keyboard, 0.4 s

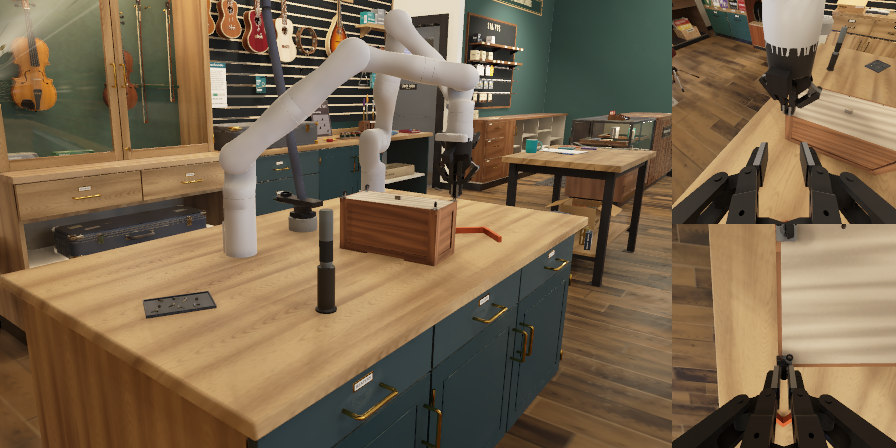R 350 269 1513, 0 100 0, -83 0 55, 8. L 387 174 1662, -14 59 -79, -99 0 17, 36. Camera 464, 0 24 97, 100 -1 0

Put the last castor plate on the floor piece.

R> a2 s1 x8
